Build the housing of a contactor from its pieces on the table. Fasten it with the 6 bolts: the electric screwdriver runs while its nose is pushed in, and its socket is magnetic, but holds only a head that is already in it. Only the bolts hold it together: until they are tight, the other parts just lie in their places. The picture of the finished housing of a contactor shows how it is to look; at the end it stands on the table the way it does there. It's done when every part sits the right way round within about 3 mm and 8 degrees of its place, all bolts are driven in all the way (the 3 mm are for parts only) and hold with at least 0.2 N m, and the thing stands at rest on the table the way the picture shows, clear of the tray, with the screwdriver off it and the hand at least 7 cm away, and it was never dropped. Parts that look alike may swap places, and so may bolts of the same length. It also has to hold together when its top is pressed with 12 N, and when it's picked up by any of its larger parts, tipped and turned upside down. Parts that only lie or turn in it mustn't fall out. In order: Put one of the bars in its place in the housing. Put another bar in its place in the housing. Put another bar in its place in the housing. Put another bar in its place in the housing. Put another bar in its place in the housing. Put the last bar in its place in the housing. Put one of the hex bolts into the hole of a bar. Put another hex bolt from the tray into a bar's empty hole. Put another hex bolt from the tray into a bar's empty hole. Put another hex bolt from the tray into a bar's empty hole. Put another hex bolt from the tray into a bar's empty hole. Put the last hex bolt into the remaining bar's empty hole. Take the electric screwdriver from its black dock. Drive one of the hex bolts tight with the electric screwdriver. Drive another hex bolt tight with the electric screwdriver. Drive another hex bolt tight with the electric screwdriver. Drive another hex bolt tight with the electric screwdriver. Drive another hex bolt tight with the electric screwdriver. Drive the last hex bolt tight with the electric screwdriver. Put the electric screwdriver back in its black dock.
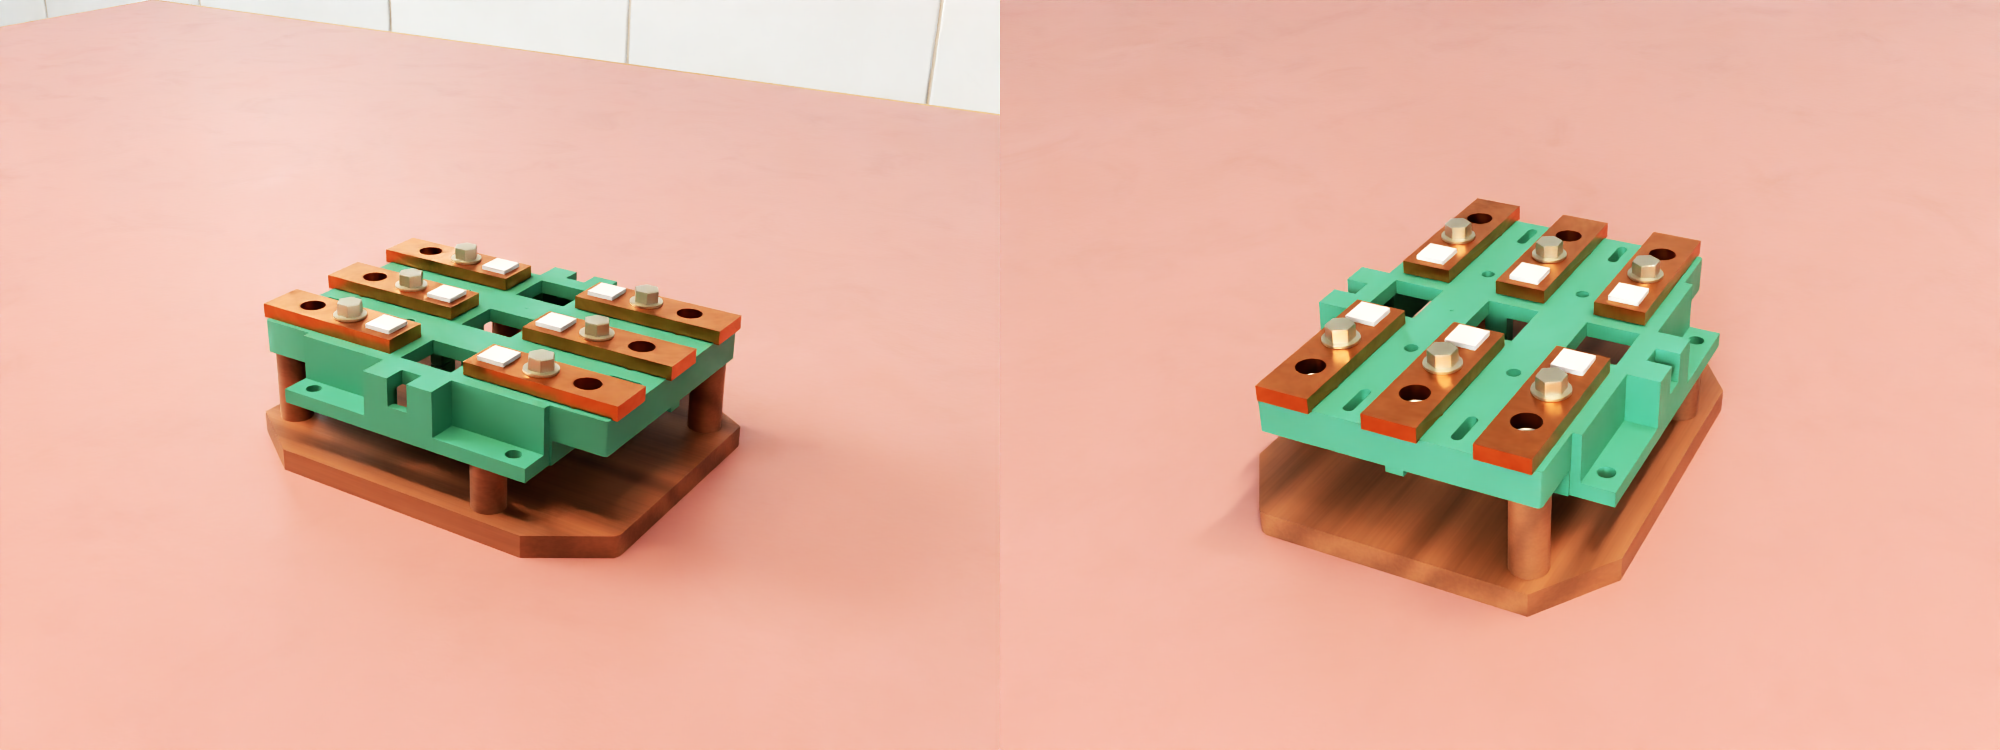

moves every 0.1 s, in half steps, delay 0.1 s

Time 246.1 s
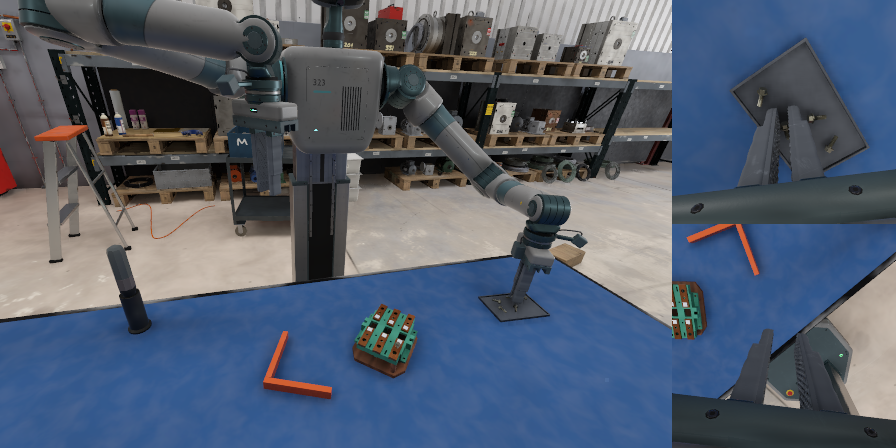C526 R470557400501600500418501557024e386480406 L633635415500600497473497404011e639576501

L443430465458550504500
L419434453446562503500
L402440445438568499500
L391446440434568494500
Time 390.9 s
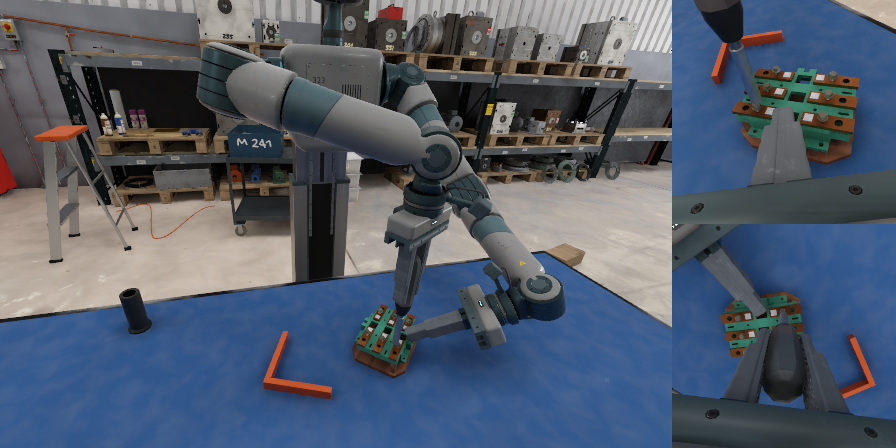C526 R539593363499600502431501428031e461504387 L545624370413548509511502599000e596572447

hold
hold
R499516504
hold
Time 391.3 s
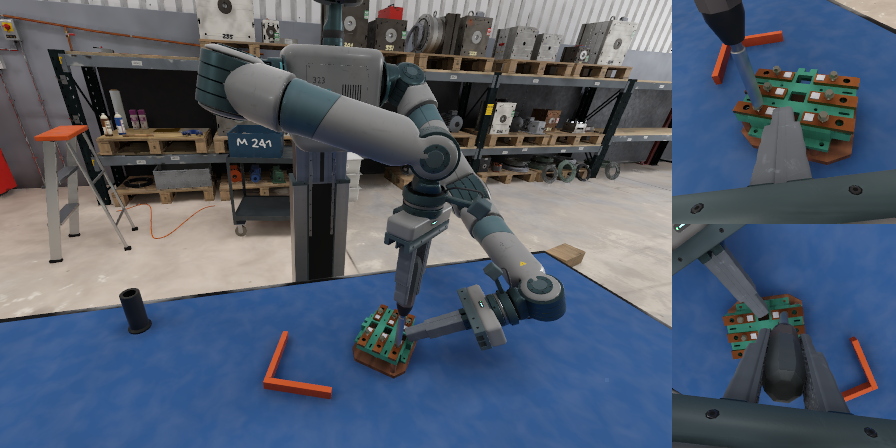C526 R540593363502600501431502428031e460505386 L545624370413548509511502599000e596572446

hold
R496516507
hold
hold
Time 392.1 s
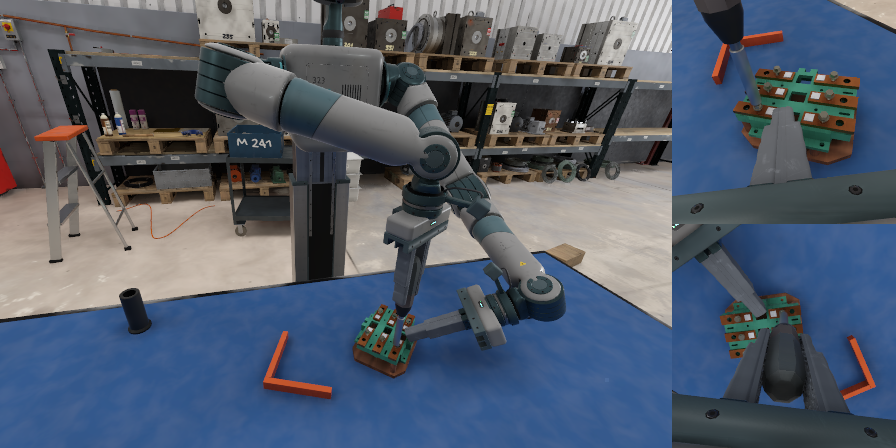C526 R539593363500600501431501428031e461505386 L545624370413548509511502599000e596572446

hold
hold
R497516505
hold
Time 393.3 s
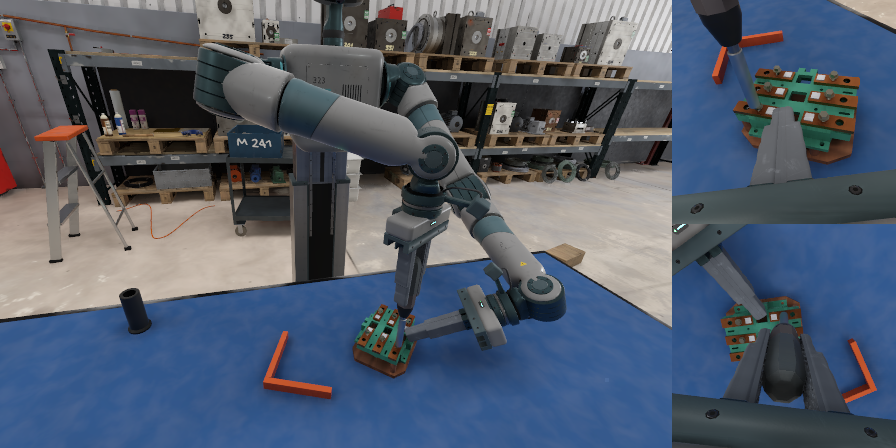C526 R539593362501600500430500428031e460505386 L545624370413548509511502599000e596572446

hold
hold
R494512501500500502500
Re494562501
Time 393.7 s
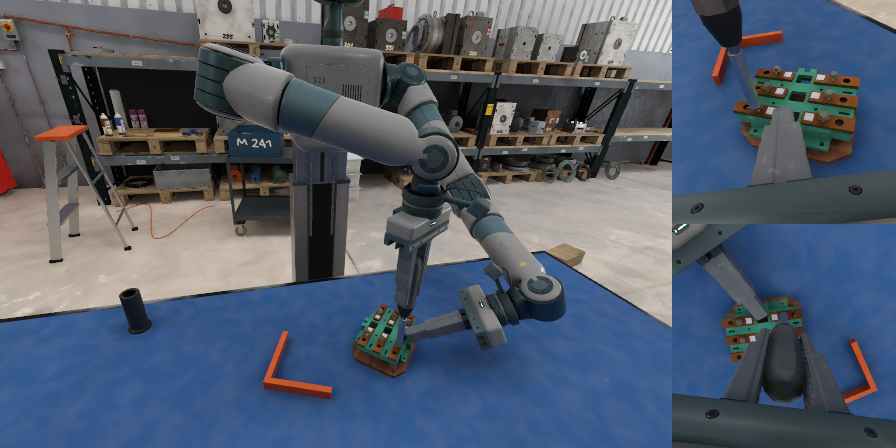C526 R539593362501600500430500428031e460505386 L545624370413548509511502599000e596572446

R501510506
R500506500
R494500499
R495496503
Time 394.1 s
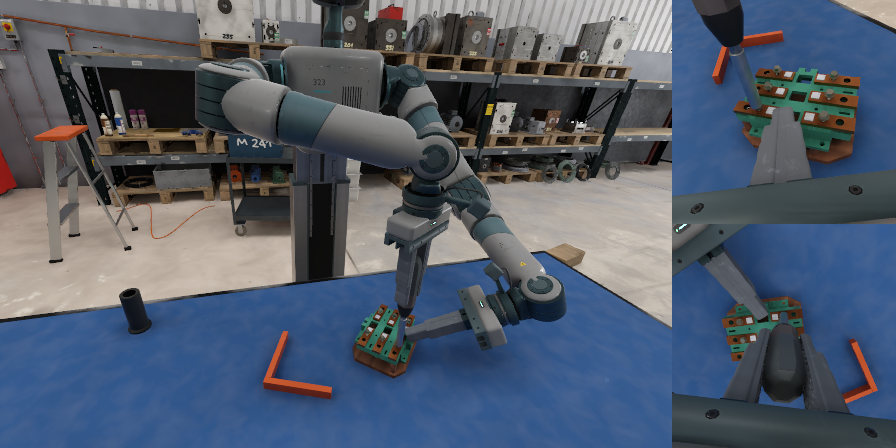C526 R539593362501600500431501428031e459511386 L545624370413548509511502599000e597573447

R499494504
L501510506
hold
R498500501
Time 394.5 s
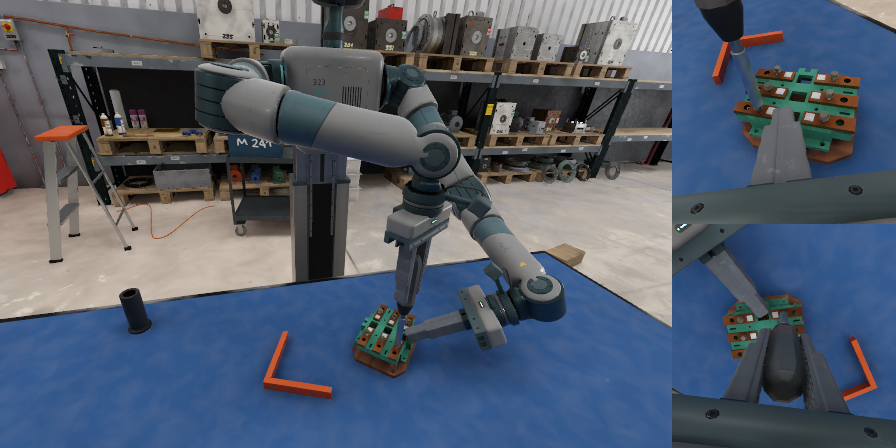C526 R539593362501600501431501428031e458511386 L545624370413548509511502599000e597574447

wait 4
R498502501
R498506501
R498510501
R498512501
R498512501
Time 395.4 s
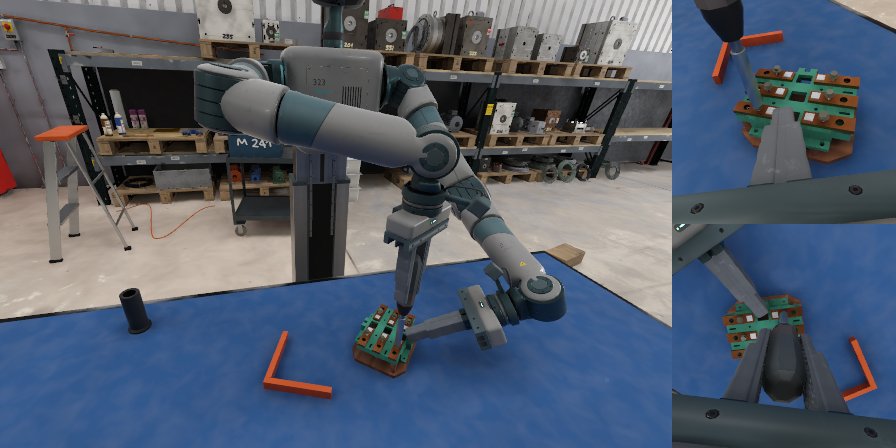C526 R539593362501600501431501428031e458511386 L545624370413548509511502599000e597574447

R498512501
R498512501
R498508501
R498510501
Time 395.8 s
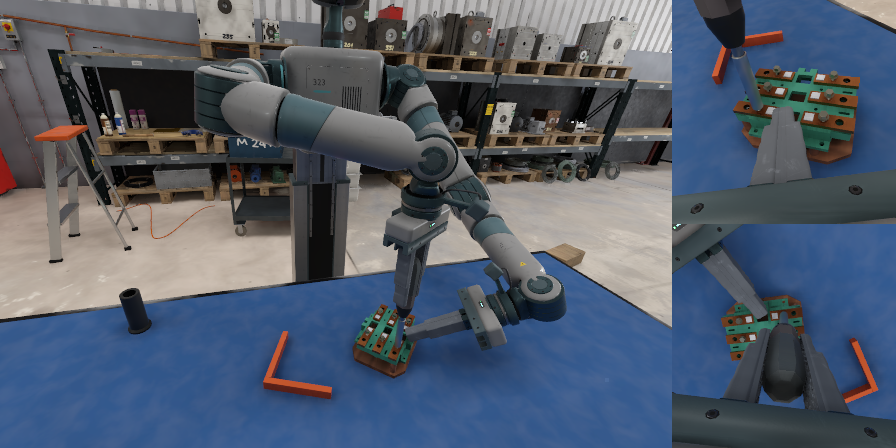C526 R539594362501600500431501428031e458512386 L545624370413548509511502599000e597574447

R498510501
R498512501
R498512501
R498512501
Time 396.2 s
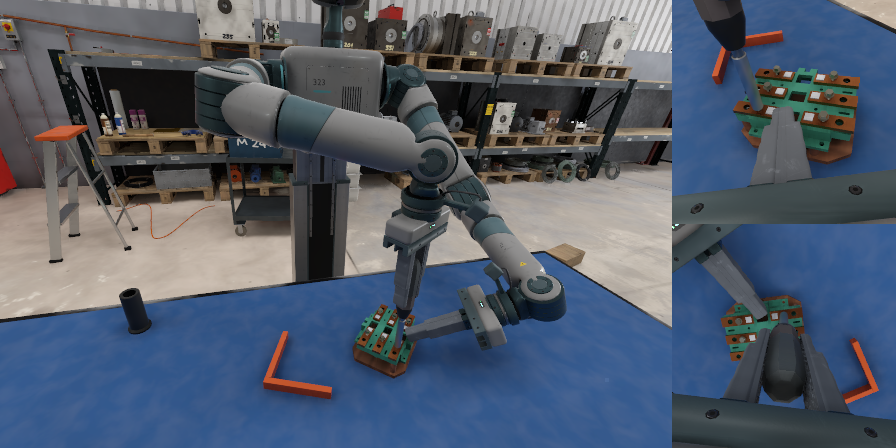C526 R539595362501600501431501428031e458512386 L545624370413548509511502599000e597574447

R498512501
R498512501
R498512501
hold
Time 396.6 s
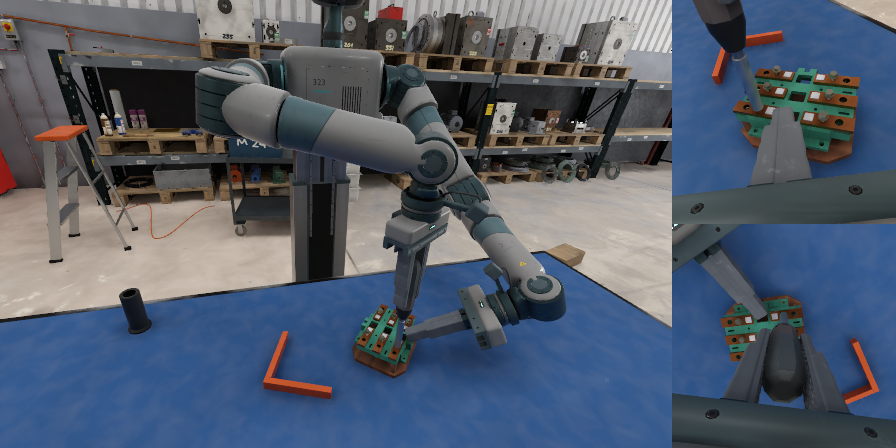C526 R539595362501600501431501428031e459512386 L545624370413548509511502599000e597574447

R498512501
hold
hold
hold
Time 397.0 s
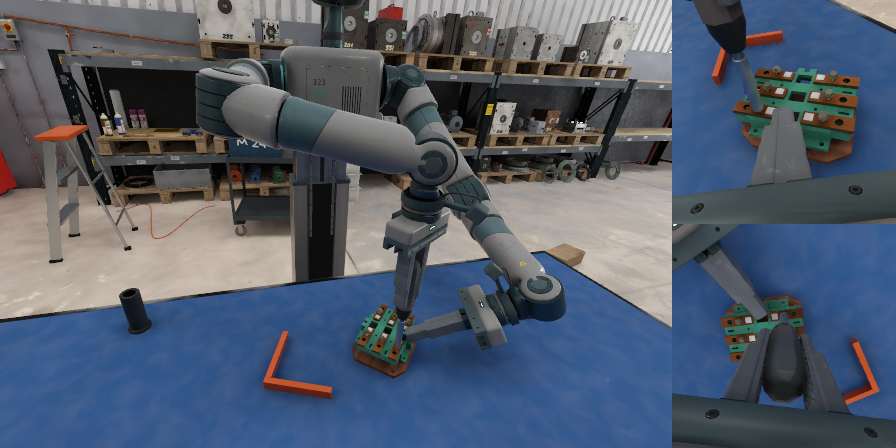C526 R539595362501600501431501428031e459513386 L545624370413548509511502599000e597574447

hold
Re501528502
hold
R498510501
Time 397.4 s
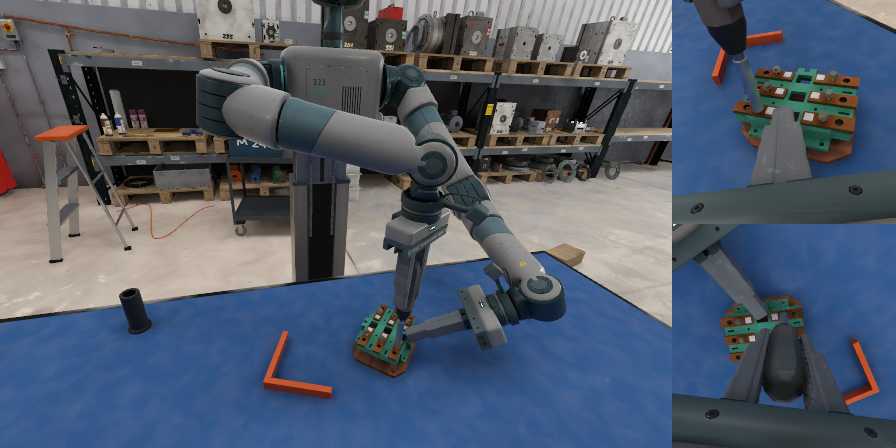C526 R539596362501600501431501428031e459513386 L545624370413548509511502599000e597574447

hold
R498512501
hold
hold
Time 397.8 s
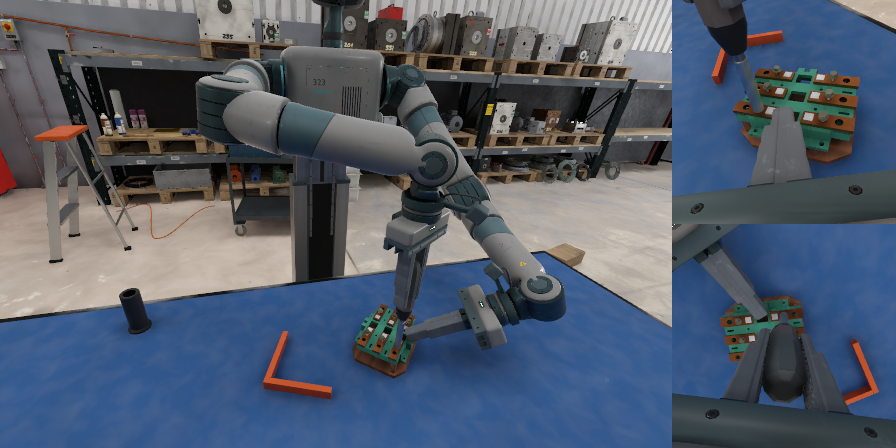C526 R539596362501600500431501428031e458515386 L545624370413548509511502599000e597574447

hold
hold
hold
hold
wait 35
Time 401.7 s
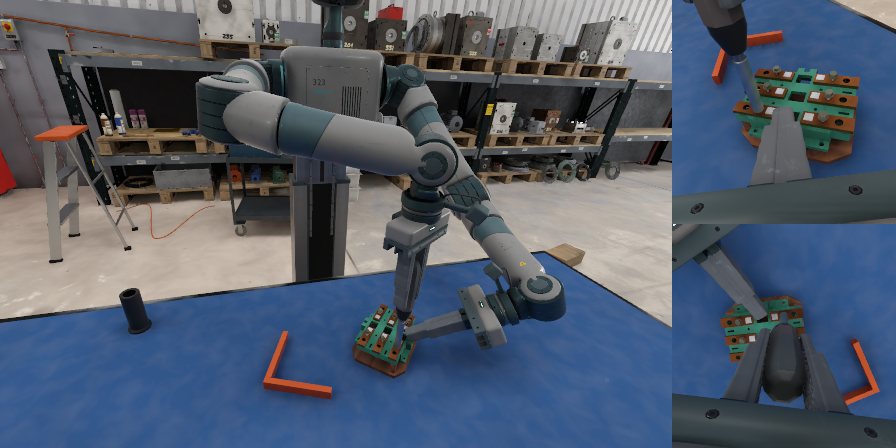C526 R539596362501600500431501428031e458515386 L545624370413548509511502599000e597574447

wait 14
R498510501
R498508501
R498502501
R498496501
R498488501
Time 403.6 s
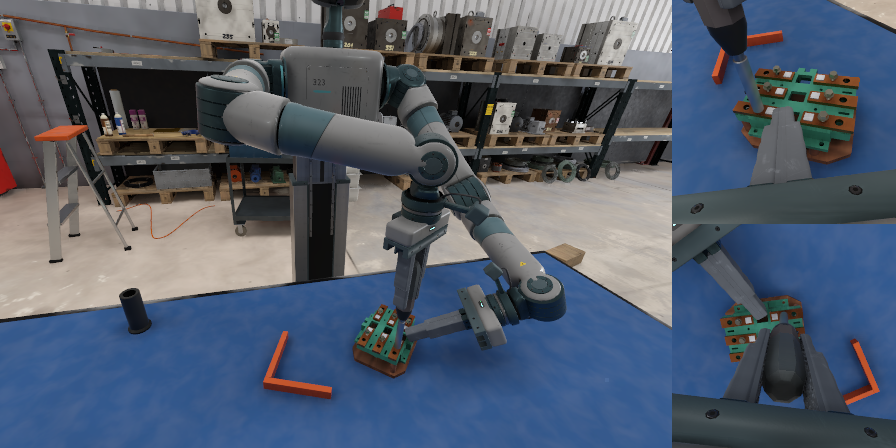C526 R539596362501600500431501428031e458515386 L545624370413548509511502599000e597574447

R498482501
R495478503
R491472504
R481470510
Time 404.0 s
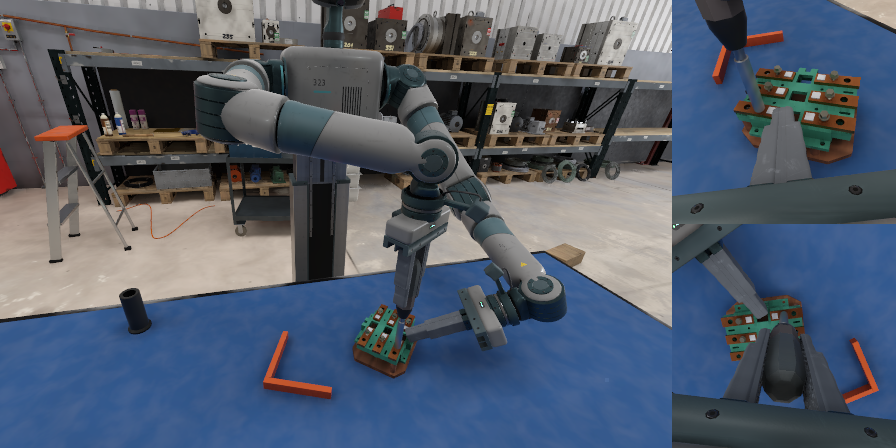C526 R539594362501600501431501428031e458514386 L545624369413548509511502599000e597574447

R471480518
R464490520 L499508506
R467496519
R474498514 L499510506
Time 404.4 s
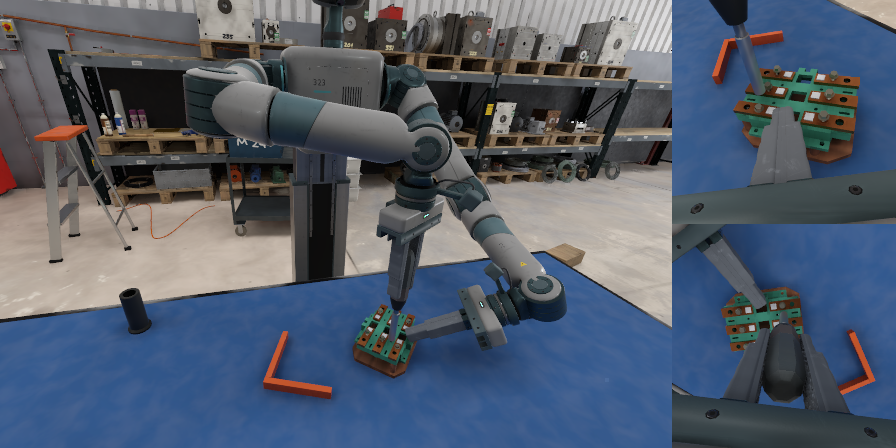C526 R536591364501600500431501428031e454512386 L545624370413548509511502599000e597574447

hold
hold
hold
hold
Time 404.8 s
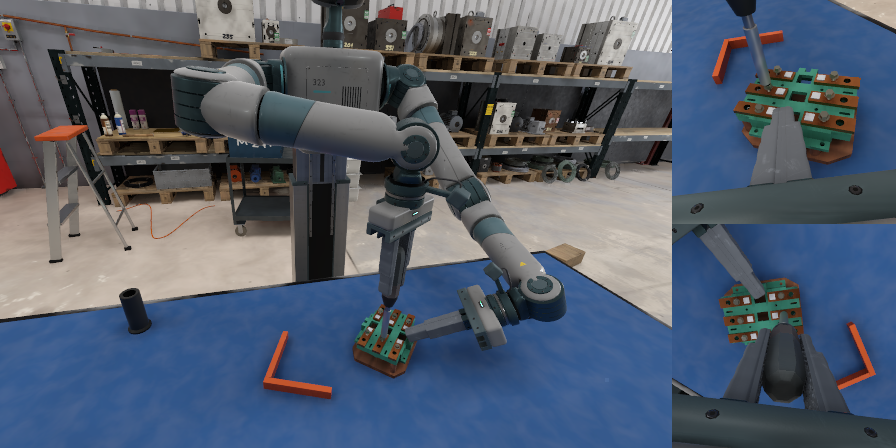C526 R532591366501600501431501428031e450512385 L545624370413548509511502599000e597574447

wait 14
L501508506
hold
hold
hold
R497502503
R497508505 L499508506
R497514505
R497518503
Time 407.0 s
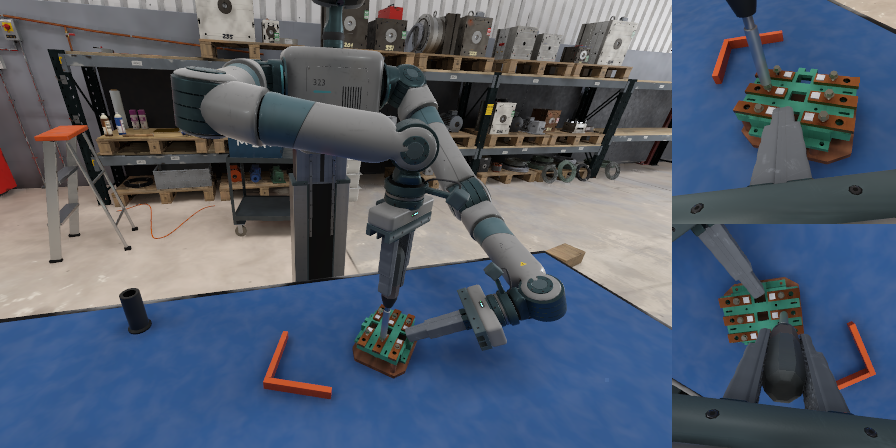C526 R532592366501600501431501428031e450513385 L545624370413548509511501599000e597574447

R498520501
R498522501
L499510504
hold
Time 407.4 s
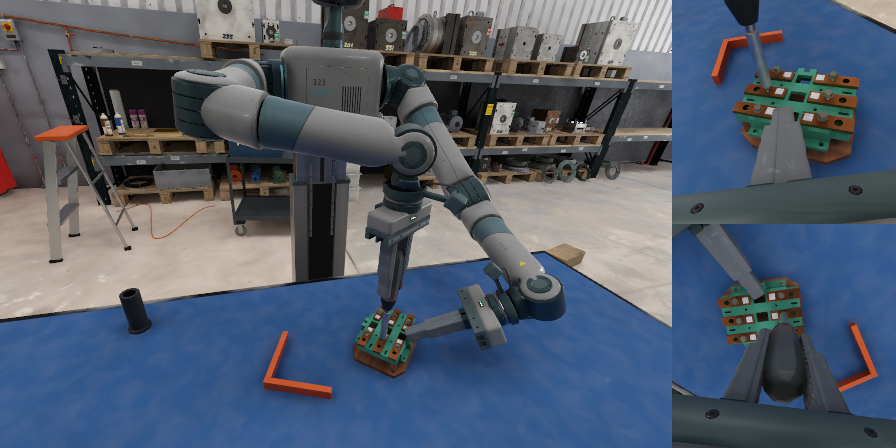C526 R532593366501600500431501428031e450514385 L545624370413548509511502599000e597574447

hold
hold
hold
hold
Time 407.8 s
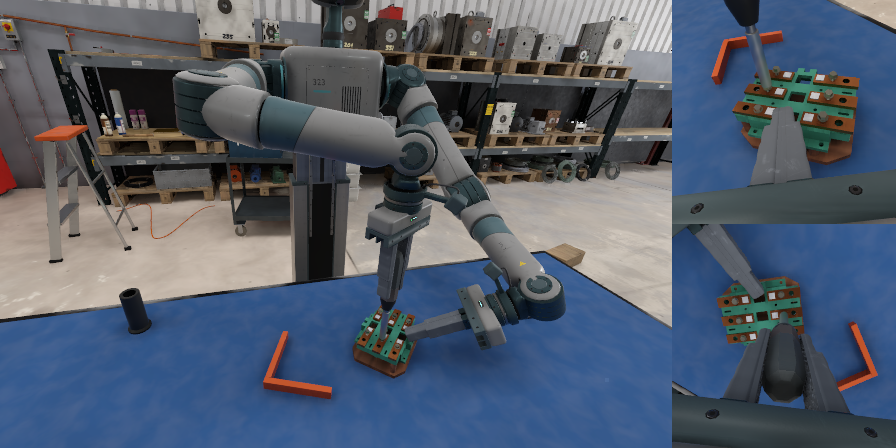C526 R532593366500600501431501428031e450514385 L545624370413548509511502599000e597574447

R498514501
R498514501
R498514501
R498514501
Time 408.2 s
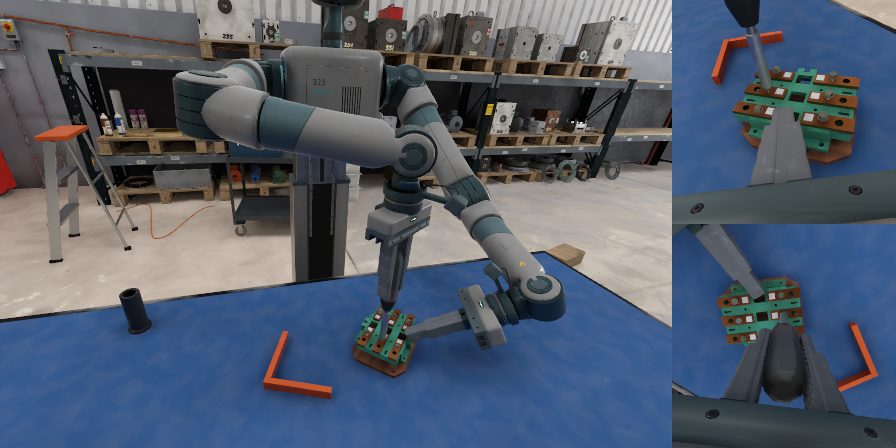C526 R532594366500600501431501428031e450514385 L545624370413548509511502599000e597574447

R498514501
R498514501
hold
R498514501
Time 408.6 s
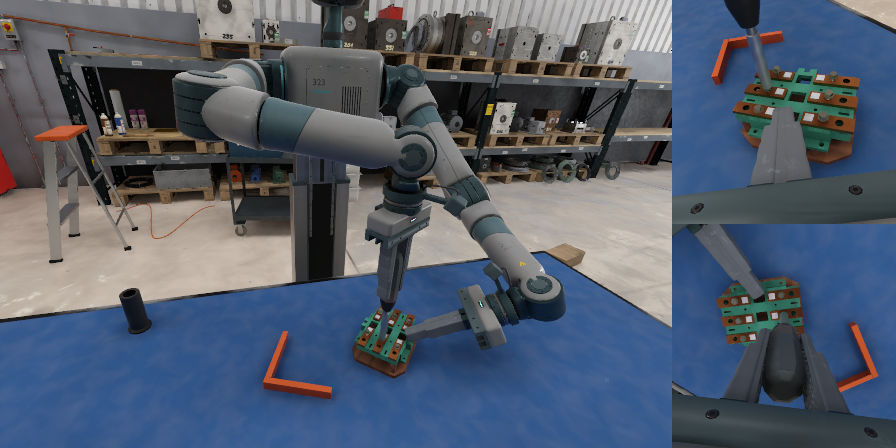C526 R532594366500600501431501428031e450514385 L545624370413548509511502599000e597574447

R498514501
hold
R498514501
R498514501
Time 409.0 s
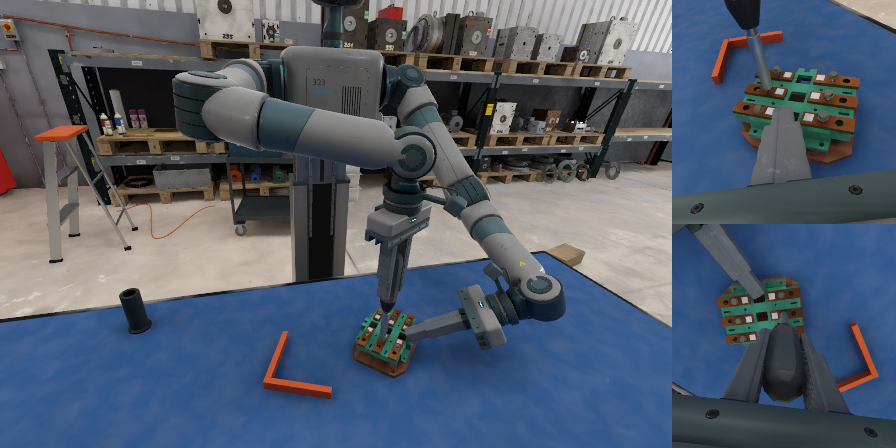C526 R532594366500600501431501428031e450514385 L545624370413548509511502599000e597574447

hold
R498514501
hold
hold
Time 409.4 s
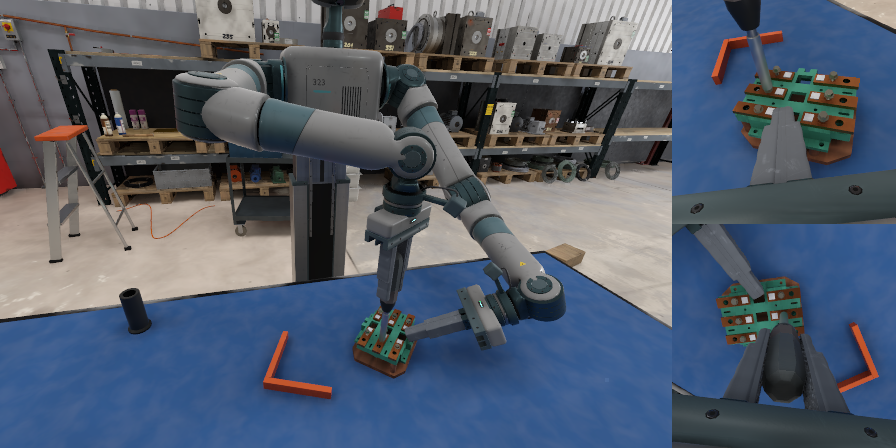C526 R532594366501600501431501428031e450514385 L545624370413548509511502599000e597574447

hold
hold
R498512501
hold
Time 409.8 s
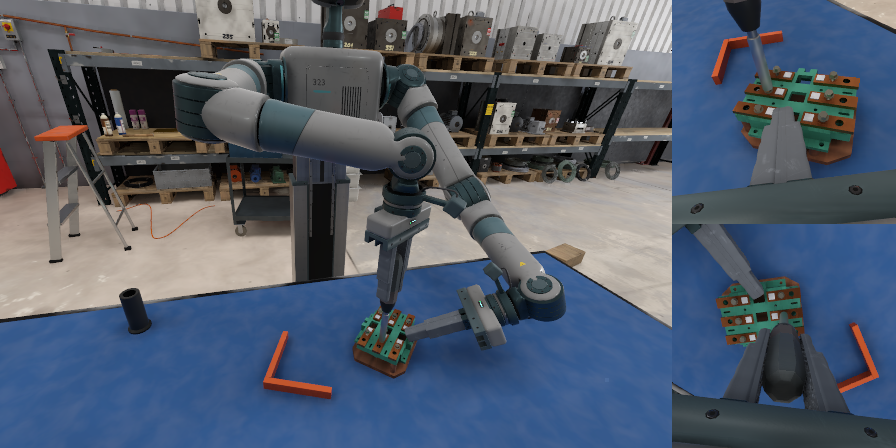C526 R532595366501600501431501428031e450515385 L545624370413548509511502599000e597574447

R498510501
hold
hold
hold
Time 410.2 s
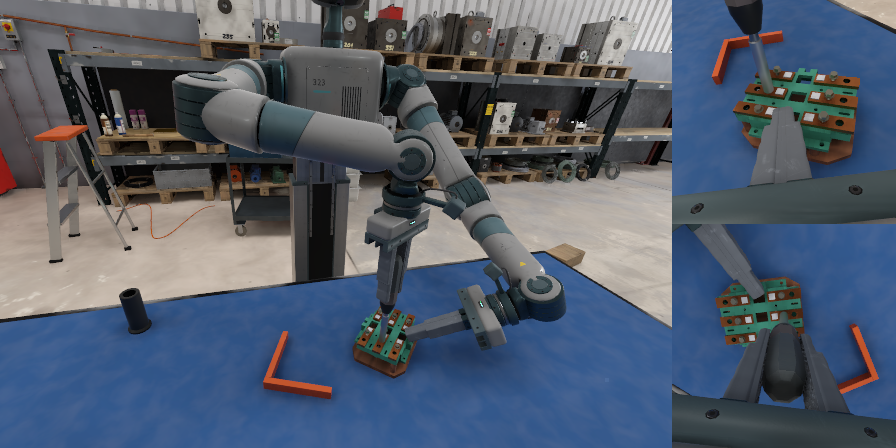C526 R532595366501600500431501427031e450515386 L545624370413548509511502599000e597574447

hold
hold
Re499552506
hold
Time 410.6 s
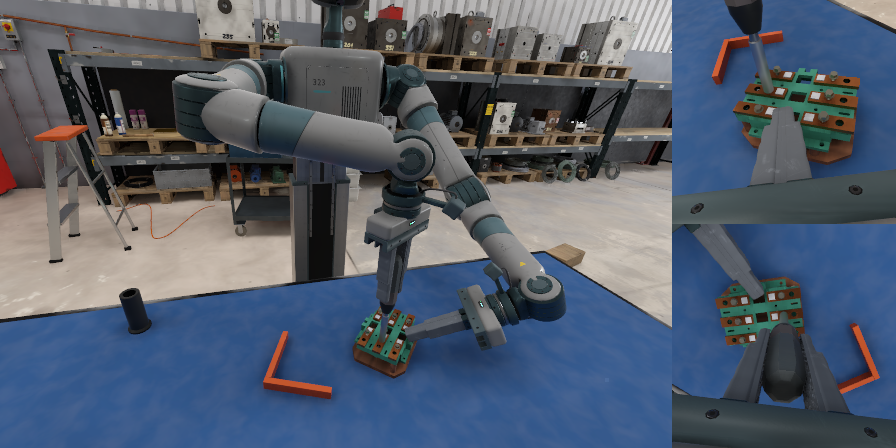C526 R532595366501600501431501428031e450515386 L545624370413548509511502599000e597574447

hold
hold
hold
hold
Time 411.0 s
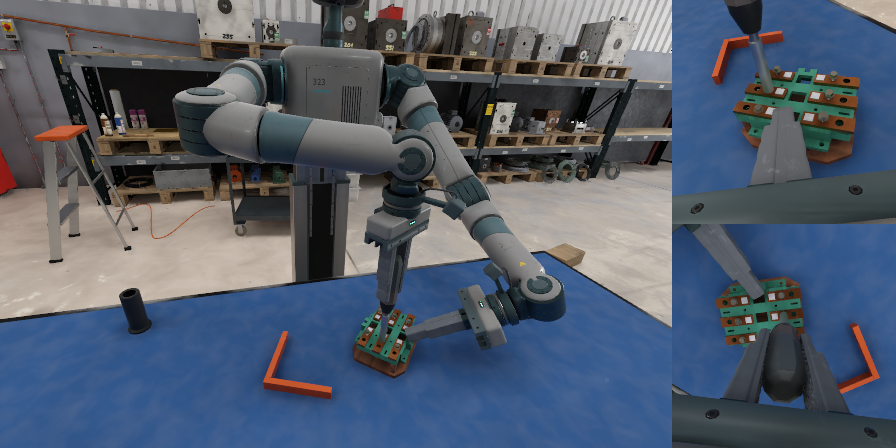C526 R532595366501600501431501428031e449520386 L545624370413548509511502599000e597573447

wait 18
R500504502
R500500502
R500494502
R500488502
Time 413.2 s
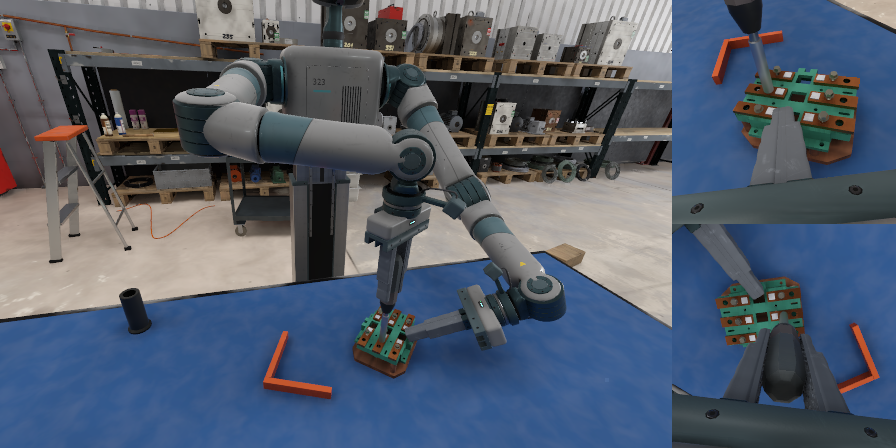C526 R532595366500600501431501428031e450520386 L545624370413548509511502599000e597573447

R500484502
R497478503
R490472506 L501508506
R483474510
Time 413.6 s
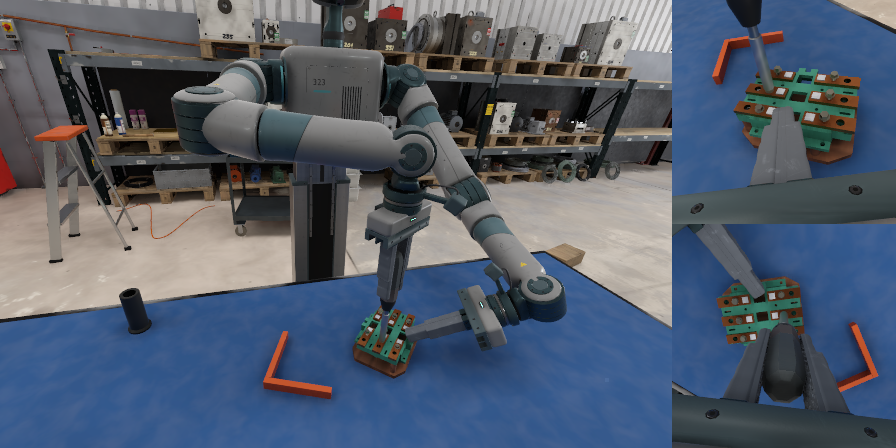C526 R532593366501600501431501428031e449520386 L545624369413548509511502599000e597573447

R474484514
R469490519
R469494517
R474496514
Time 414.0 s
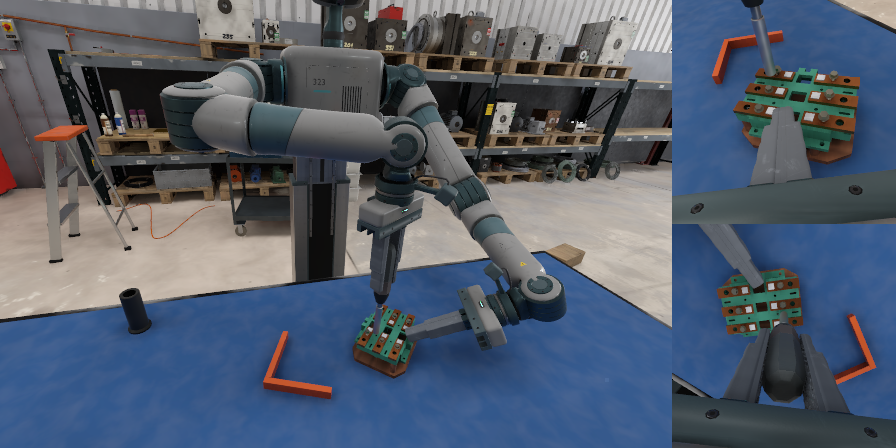C526 R528591369501600500430501428031e445518386 L545624370413548509511502599000e597573447

R483496510
R490498506
L501510506
hold
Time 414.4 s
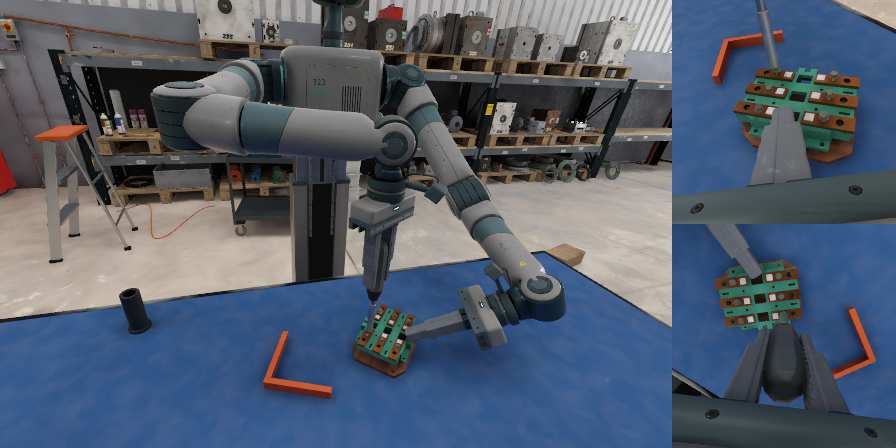C526 R525591370501600501431501428031e442518386 L545624370413548509511502599000e597573447

hold
hold
hold
hold
hold
hold
hold
L499508506
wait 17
R497500503
R494506507
R494514507
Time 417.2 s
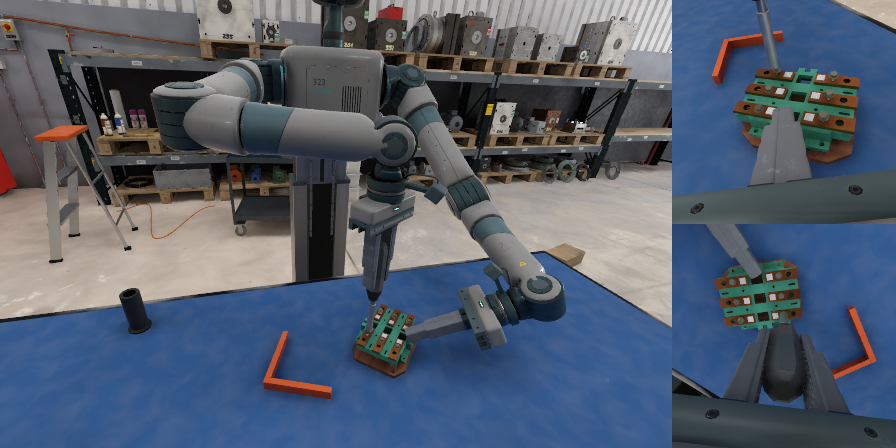C526 R525591370501600501431501428031e442518386 L545624370413548509511502599000e597574447

R497518505
R497520503
R500522502
L501510504
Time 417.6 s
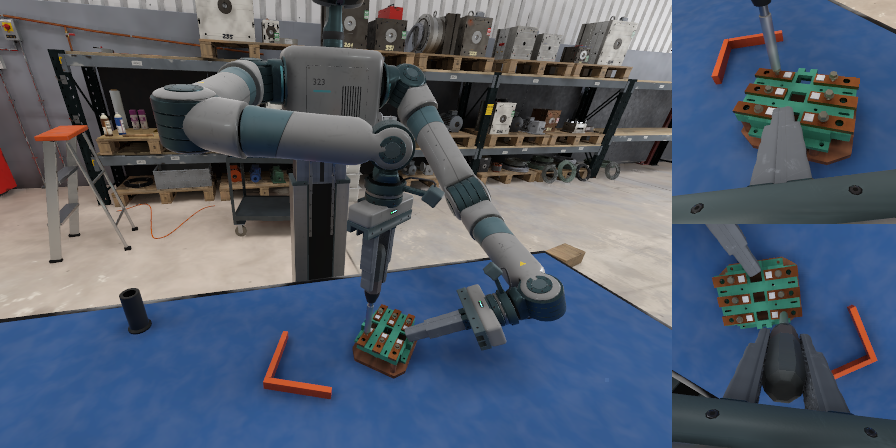C526 R525593371500600500431500428031e441519386 L545624370413548509511502599000e597573447

R500516502
hold
R498516501
R500510502
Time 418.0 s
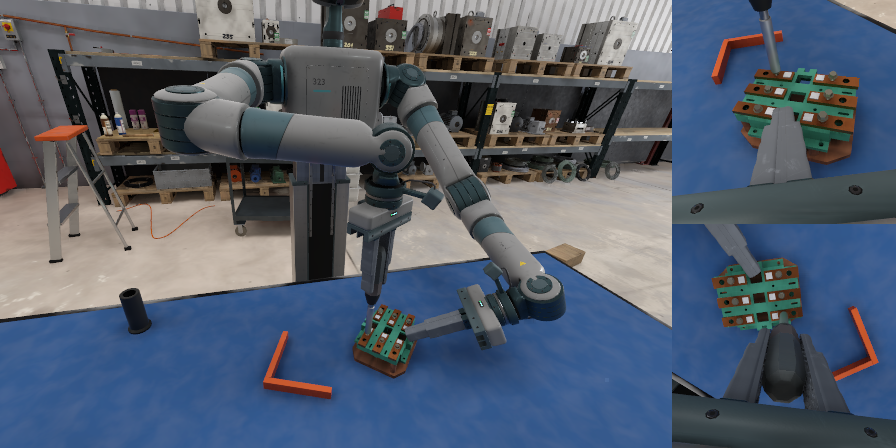C526 R525594371500600500431500428031e441520386 L545624370413548509511502599000e597573447

R500512502
R500512502
R500514502
hold
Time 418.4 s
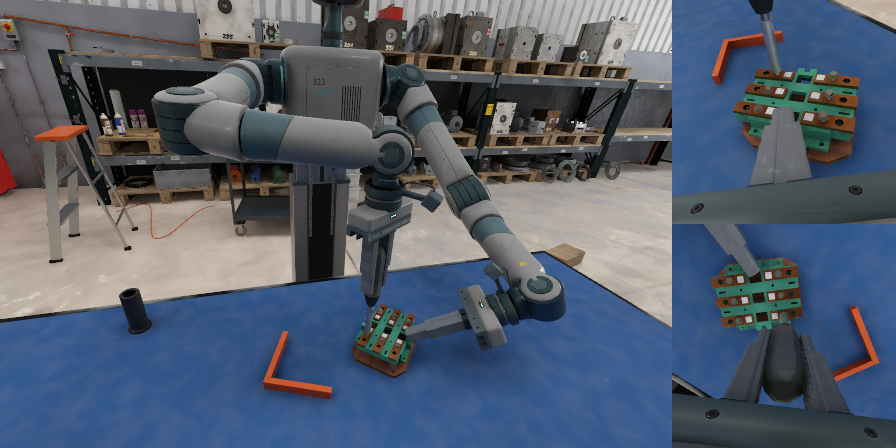C526 R525594370500600500431501428031e442520386 L545624370413548509511502599000e597573447

L499508504
R500514502
L499510504
R500514502
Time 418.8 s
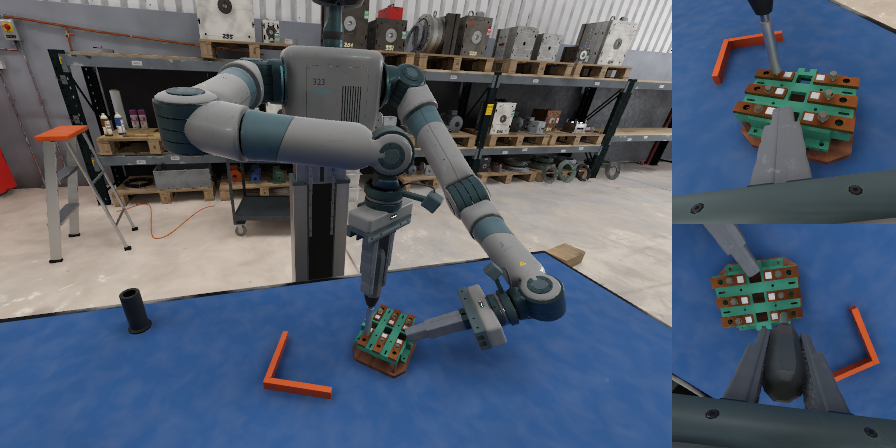C526 R525595370500600501431501428031e442521386 L545624370413548509511502599000e597573447

hold
R498514501
hold
R500514502
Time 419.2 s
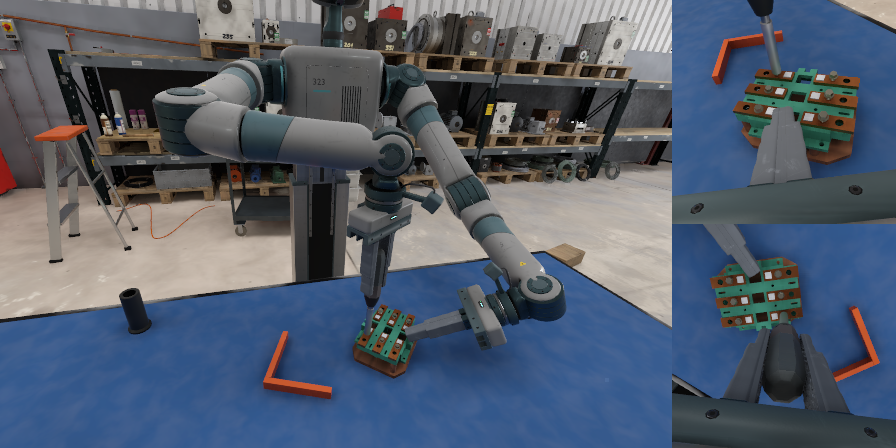C526 R525595370500600501431501428031e442521386 L545624370413548509511502599000e597573447

R500514502
R500514502
hold
hold
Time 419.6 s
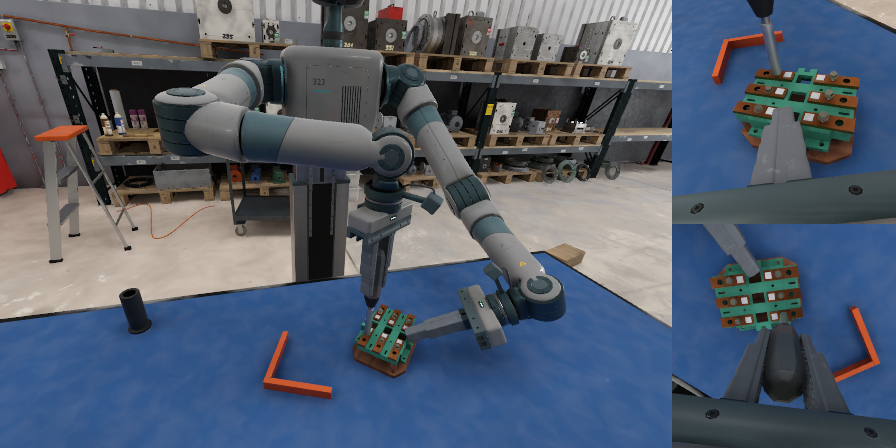C526 R525595370500600501430501428031e442521386 L545624370413548509511502599000e597573447

R500514502
hold
hold
hold
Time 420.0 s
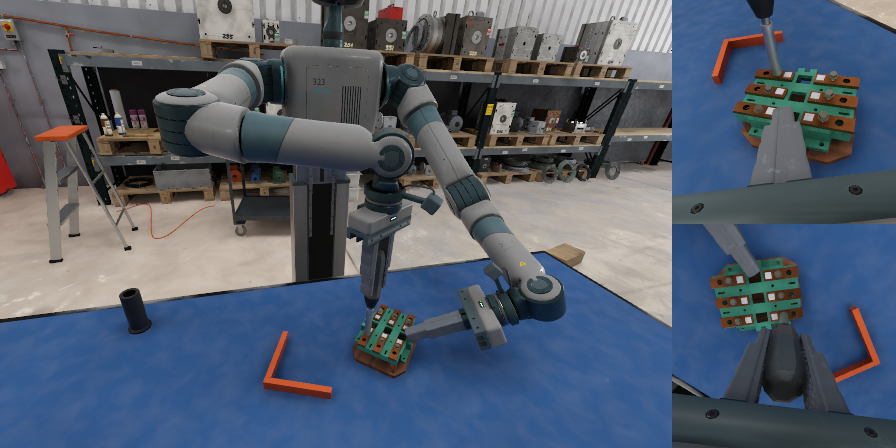C526 R525596370500600501430501428031e442521386 L545624370413548509511502599000e597573447

hold
hold
hold
hold
